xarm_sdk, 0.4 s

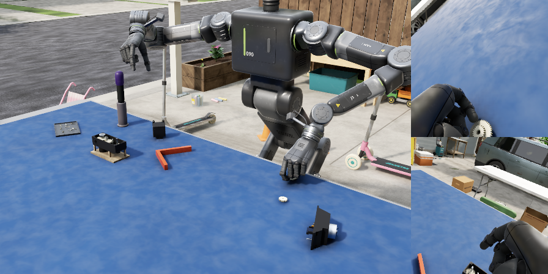R 481 -238 1053, 10 42 -90, 94 26 22, 55, tips 15 -2 125, 15 94 125, 6 43 75, -10 40 66, -21 39 60. L 386 362 766, 0 -1 -100, -100 9 0, 17, tips 17 -25 106, 17 -69 107, 7 -44 69, -10 -41 61, -21 -40 55. Base. Camera 1510 984 1423, -69 -61 -38, -66 75 0
right.set_servo_cartesian([481.4, -238.3, 1052.8, 166.4, -21.7, 110.4])
right.set_gripper_position(491)
right.move_thumb(15.4, -1.6, 124.7)
right.move_index(15.5, 94.2, 125.5)
right.move_middle(6.0, 43.5, 74.5)
right.move_ring(-9.9, 40.2, 66.3)
right.move_little(-21.3, 39.1, 59.9)
left.set_servo_cartesian([386.2, 361.7, 766.2, 179.8, -0.4, -95.2])
left.set_gripper_position(146)
left.move_thumb(16.9, -24.9, 106.5)
left.move_index(17.0, -69.3, 107.2)
left.move_middle(6.5, -43.6, 69.1)
left.move_ring(-10.2, -41.3, 61.2)
left.move_little(-21.4, -40.3, 55.3)
base.move(0.0, 0.0, 0.0)

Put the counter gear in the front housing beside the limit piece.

right.set_servo_cartesian([483.2, -222.5, 1054.3, 163.7, -23.7, 111.9])
right.set_gripper_position(260)
right.move_thumb(16.5, 16.2, 106.4)
right.move_index(16.0, 77.7, 108.6)
right.move_middle(5.9, 43.2, 74.3)
right.move_ring(-10.0, 40.4, 66.2)
right.move_little(-20.8, 39.1, 60.2)
left.set_servo_cartesian([396.2, 333.7, 810.1, 176.8, -9.1, -94.8])
left.set_gripper_position(123)
left.move_thumb(17.0, -26.6, 105.8)
left.move_index(17.0, -67.8, 106.8)
left.move_middle(6.5, -43.6, 69.7)
left.move_ring(-10.4, -41.6, 61.2)
left.move_little(-21.0, -40.3, 55.2)
base.move(-0.1, 0.0, 0.0)
